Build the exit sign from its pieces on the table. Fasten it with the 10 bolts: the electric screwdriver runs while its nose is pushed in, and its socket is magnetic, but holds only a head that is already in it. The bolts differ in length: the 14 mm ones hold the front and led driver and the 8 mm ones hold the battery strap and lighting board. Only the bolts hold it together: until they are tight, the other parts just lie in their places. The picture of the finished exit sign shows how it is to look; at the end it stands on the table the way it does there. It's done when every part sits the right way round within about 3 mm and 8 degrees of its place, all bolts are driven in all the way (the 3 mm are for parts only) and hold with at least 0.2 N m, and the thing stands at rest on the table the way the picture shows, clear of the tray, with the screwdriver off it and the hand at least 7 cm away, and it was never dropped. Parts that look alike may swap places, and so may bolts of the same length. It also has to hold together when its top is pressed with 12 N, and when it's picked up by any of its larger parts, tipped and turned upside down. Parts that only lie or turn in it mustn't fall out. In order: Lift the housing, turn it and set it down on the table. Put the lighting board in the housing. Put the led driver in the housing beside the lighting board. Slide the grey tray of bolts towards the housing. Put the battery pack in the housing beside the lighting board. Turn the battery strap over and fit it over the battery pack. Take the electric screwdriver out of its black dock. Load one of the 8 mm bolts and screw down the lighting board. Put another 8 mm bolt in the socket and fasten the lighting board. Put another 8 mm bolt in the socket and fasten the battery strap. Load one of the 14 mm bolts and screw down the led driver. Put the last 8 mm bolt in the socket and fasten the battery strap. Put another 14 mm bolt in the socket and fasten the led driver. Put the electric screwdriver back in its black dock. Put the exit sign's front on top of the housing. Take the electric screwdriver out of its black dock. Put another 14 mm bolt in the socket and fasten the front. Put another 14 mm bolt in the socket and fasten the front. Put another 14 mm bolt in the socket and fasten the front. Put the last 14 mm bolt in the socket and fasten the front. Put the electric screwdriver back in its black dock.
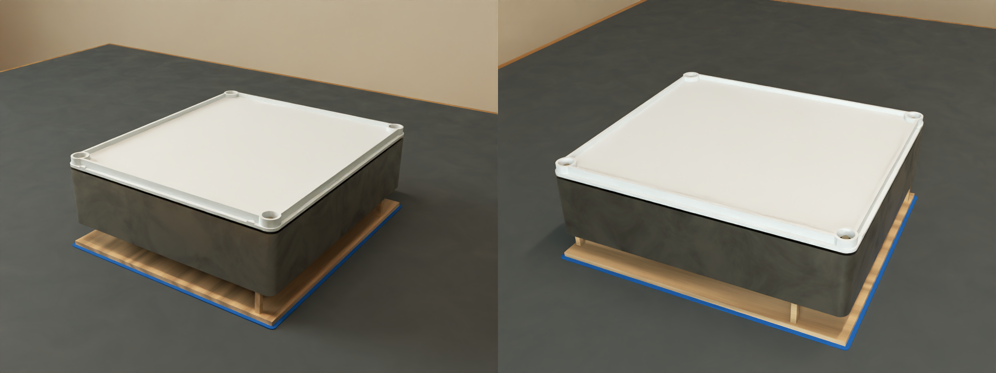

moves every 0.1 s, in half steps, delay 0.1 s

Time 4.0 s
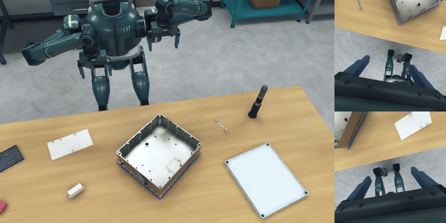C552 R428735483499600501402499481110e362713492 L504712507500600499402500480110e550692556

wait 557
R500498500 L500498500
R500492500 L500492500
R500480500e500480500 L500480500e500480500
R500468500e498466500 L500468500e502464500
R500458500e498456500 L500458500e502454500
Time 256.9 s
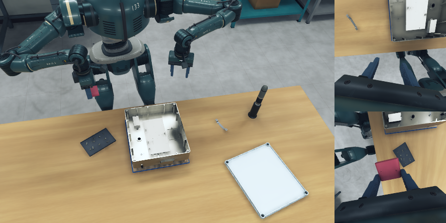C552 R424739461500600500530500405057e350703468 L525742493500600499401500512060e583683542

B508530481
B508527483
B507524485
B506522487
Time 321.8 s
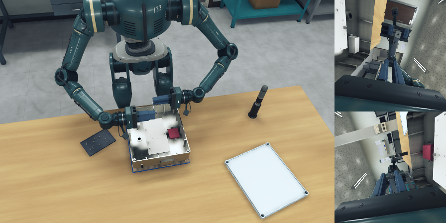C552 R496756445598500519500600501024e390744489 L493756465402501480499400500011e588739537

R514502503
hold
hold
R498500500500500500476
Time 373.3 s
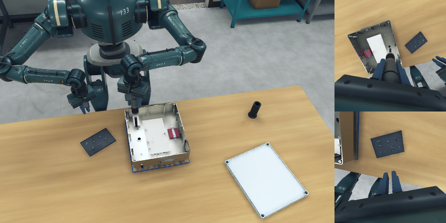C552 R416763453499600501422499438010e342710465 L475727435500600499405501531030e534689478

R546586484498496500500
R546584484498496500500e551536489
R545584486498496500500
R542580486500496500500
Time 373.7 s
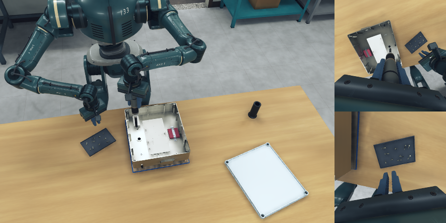C552 R425782449499600501423499436010e352719462 L475727435500600499405501531030e534689478

R531568491
R519552494498498498500
R508530499
R502510500
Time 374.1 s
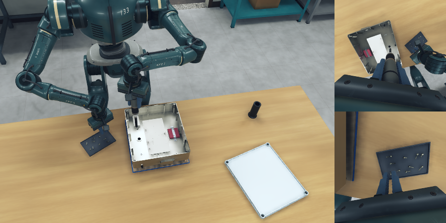C552 R432797447499600500425499434010e361726462 L475727435500600499405501531030e534689478

hold
hold
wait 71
R500508500
R500520502500498500500
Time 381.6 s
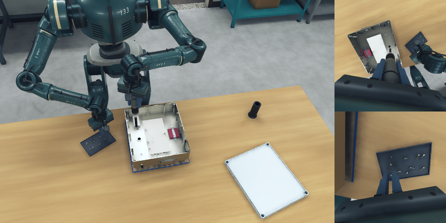C552 R432798447499600500425500434010e361726463 L475727435500600499405501531030e534689478

R500526502
R500522500
R500516500
R498512500
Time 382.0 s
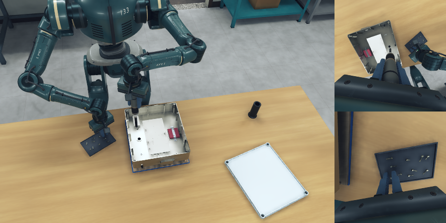C552 R432803447499600500425500433010e362728463 L475727435500600499405501531030e534689478

hold
hold
R500500500
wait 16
R500500500500498500490
hold
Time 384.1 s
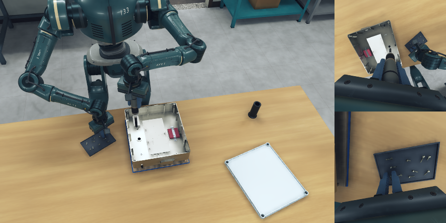C552 R432804447499600500425500433010e362729464 L475727435500600499405501531030e534689478

hold
hold
hold
hold
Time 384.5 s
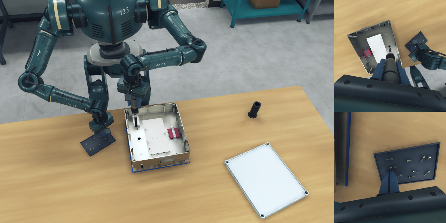C552 R432804447499600500426500433002e362728464 L475727435500600499405501531030e534689478

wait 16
R500494500
R500478500
R500462500500508498500
R502452498503520490500
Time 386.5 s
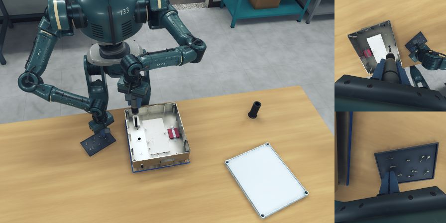C552 R432802447499600500426500433002e361728463 L475727435500600499405501531030e534689478

R507456493504534480500e467486505
R511472485503552470500
R516482481505564464500
R516486481510568461500
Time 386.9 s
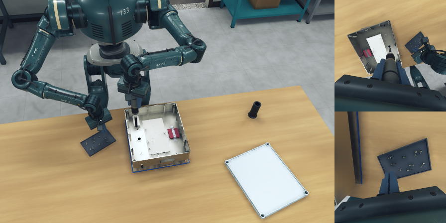C552 R433794445513599500412511453002e355726465 L475727435500600499405501531030e534689478

R514484481514568459500
R514484481520566458500
R514482481524562458500
R512482481528560458500e469508533
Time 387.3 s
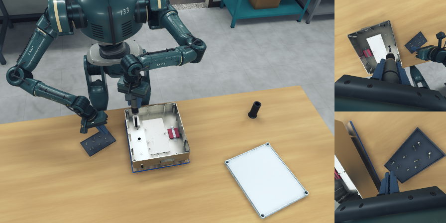C552 R436790442540591497409540502002e346729473 L475727435500600499405501531030e534689478

R512482481532558459500
R512482481536556457500
R512480483538552455500 L494498497500502500500
R510480483542550456500 L480500494500504500500e487482493
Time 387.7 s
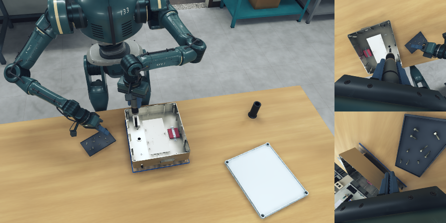C552 R439787438562578494431558543002e341731480 L475727435500600499405501531030e534689478

R510478481546546456500 L463500488500508500500
R508478481550542455500 L444502481500514500500e452482479
R510478481552536455500e507532529 L428504477500518500500
R508476483555532453500 L420502476498520500500
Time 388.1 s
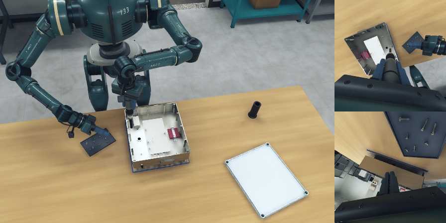C552 R441782434583554490477550584002e339736486 L467728432500600499407500537030e528686475

R508474483552528455500 L418500476498520502500
R507484489550522458500 L422510479500520502500
R507484487541518466500 L432512480500516500500
R505488490530512477500 L453520488500512500500
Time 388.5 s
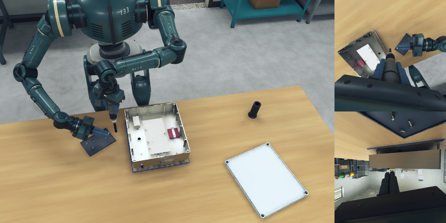C552 R443778431595529488508516598002e343743492 L450729427500600499414500550030e512684470

R502492496517506488500 L474520494
R502496498507502495500
hold
L500498500
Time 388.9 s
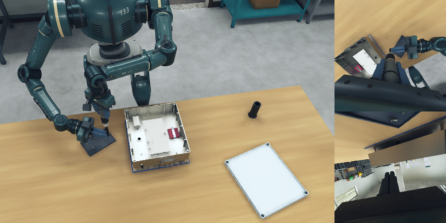C552 R444776430597520486514500599002e346745494 L443733425500600499416500555030e505686469

R500502502500500500500
hold
R500500500
hold
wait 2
